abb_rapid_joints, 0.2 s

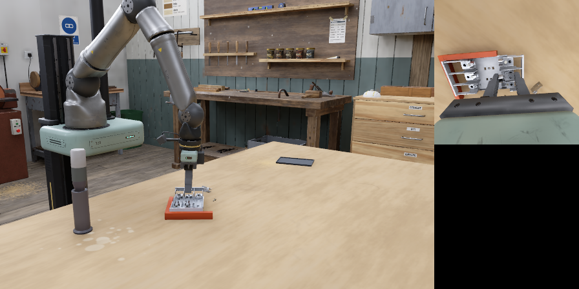R joints -3 47 4 111 -11 26 -24, 503 47 45, -5 -3 -100, -65 76 1, 33. Torso joints 563. Base. Camera 1291 -778 430, -62 76 -22, 78 63 0
MoveAbsJ [-3.0,46.8,4.3,110.6,-10.9,25.7,-24.3], vmax, fine, tool0;
g_MoveTo 33.5;
Set_torso [562.6];
Set_base [0.0,0.0,0.0];

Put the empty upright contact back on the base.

MoveAbsJ [-2.2,47.6,4.9,110.6,-10.8,24.9,-24.8], vmax, fine, tool0;
g_MoveTo 30.6;
Set_base [0.0,0.1,0.0];
